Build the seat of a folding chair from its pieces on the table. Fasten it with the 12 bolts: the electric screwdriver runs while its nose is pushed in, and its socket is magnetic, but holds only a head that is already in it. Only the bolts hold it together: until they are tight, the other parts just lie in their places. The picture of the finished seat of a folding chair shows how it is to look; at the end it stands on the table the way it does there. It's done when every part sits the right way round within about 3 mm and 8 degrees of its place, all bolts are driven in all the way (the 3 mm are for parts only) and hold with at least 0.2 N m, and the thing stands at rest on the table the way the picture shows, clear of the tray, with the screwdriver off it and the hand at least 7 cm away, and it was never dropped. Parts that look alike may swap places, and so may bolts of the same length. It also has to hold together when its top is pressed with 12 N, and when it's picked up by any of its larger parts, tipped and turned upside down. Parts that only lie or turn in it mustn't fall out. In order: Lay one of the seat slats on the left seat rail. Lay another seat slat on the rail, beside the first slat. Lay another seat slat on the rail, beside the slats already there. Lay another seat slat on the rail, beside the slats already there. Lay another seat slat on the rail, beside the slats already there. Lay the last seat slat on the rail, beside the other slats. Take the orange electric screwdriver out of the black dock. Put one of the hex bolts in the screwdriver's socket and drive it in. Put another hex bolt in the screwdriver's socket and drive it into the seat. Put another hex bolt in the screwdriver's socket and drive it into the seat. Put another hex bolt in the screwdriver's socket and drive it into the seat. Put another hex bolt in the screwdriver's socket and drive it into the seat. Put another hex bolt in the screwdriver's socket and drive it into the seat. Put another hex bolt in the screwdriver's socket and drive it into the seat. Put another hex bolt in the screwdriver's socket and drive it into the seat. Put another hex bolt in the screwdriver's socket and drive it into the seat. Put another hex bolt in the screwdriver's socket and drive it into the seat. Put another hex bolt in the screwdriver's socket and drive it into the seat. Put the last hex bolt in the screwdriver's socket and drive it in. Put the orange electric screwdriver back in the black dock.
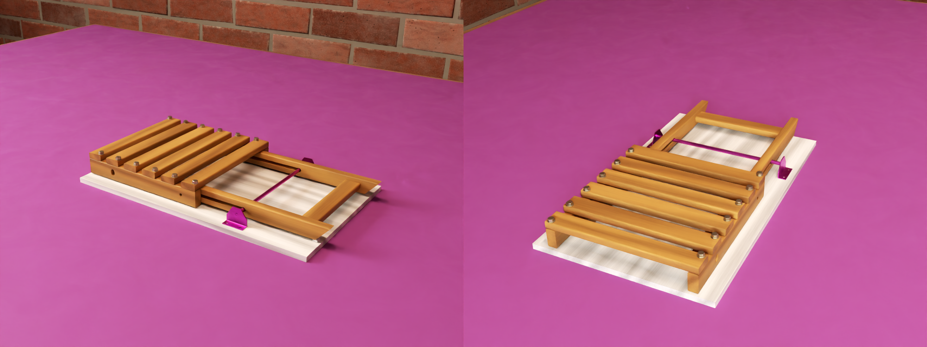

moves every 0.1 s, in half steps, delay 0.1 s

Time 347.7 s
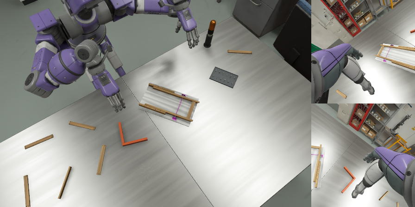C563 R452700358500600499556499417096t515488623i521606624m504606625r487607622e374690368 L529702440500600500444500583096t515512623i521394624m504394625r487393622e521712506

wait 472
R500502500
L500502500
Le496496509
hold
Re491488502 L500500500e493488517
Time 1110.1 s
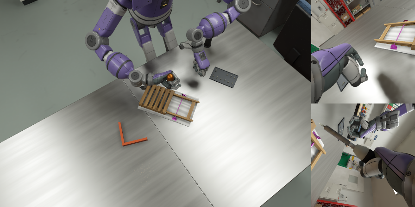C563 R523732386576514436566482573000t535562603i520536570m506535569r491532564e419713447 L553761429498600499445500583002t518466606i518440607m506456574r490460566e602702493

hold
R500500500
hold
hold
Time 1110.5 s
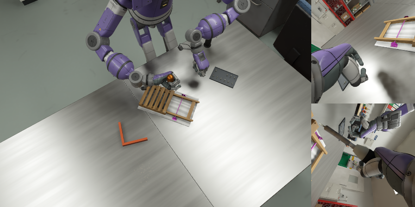C563 R524732386575514436566482573000t535562603i520536570m506535569r491532564e419713447 L553761429499600500445499583002t518466606i518440607m506456574r490460566e602702492

hold
hold
hold
hold
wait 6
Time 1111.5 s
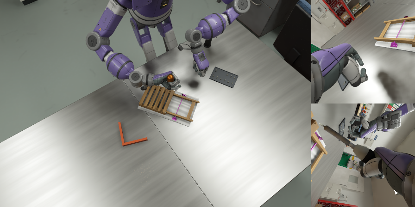C563 R524732386575514436566482573000t535562603i520536570m506535569r491532564e419713447 L553761429499600500445499583002t518466606i518440607m506456574r490460566e602702492

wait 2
R500502498
R502504498
R502506498
R500506500
R498506500
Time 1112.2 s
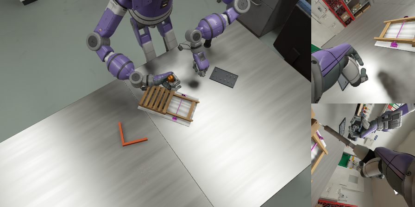C563 R524733385575514436566482573000t535562603i520536570m506535569r491532564e420714447 L553761429499600500445499583002t518466606i518440607m506456574r490460566e602702492

hold
R500502500
hold
R498502498
R500500500498500502500
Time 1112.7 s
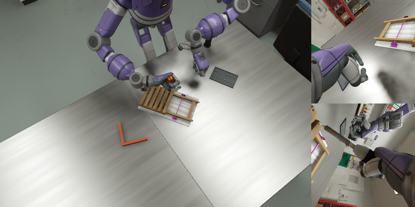C563 R524734385575514436566482573000t535562603i520536570m506535569r491532564e420714447 L553761429499600500445499583002t518466606i518440607m506456574r490460566e602702492

R504496511491500504500
R510492524482500509500
R511492529478500510500
R511494529478500510500
